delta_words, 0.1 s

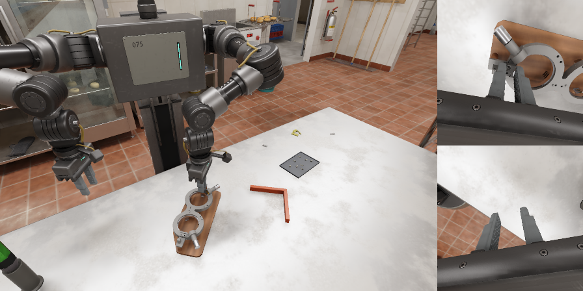R -389 490 475, 1 100 0, -9 0 -100, 32. L -67 587 559, -2 100 0, -25 -1 -97, 14. Base. Camera 642, -1 59 81, 100 2 0

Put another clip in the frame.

R tipaway 0 L left 1 down 2 close 3 B500500500
